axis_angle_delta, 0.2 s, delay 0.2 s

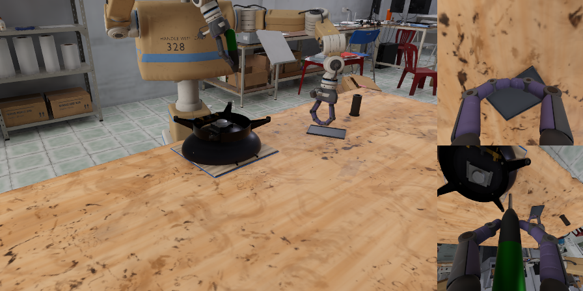R 373 95 313, 22 39 -90, -70 70 13, 26, tips 0 -22 146, 0 21 146. L 443 436 53, 8 -14 -99, -96 -28 -3, 0, tips 0 7 130, 0 -6 131. Base. Camera 1480 -286 542, -86 25 -43, 28 96 0

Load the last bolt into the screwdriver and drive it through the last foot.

right position: 0.0 0.0 0.1; gripper: 1.2; thumb: 0.0 2.8 -1.3; index: 0.0 -3.9 -2.1
left position: 0.3 -5.4 1.2; rotation: -0.22 -0.30 -0.93 30.3; thumb: 0.0 -0.7 -0.5; index: 0.0 1.2 -0.8
